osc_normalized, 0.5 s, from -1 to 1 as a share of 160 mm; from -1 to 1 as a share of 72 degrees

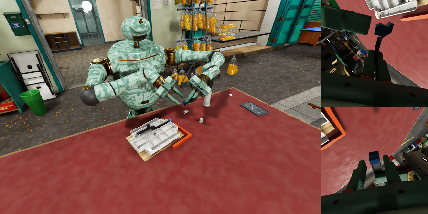R 510 90 207, 54 58 -62, -31 81 49, 34. L 569 105 221, 30 -81 -50, 54 58 -61, 4. Base. Camera 1075 -251 598, -77 32 -55, 41 91 -5

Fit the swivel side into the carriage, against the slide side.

[0.089, 0.092, -0.103, -0.004, -0.018, 0.006, 0.39, 0.000, 0.000, 0.000, 0.000, 0.000, 0.000, 1.00, 0.000, 0.000, 0.000]
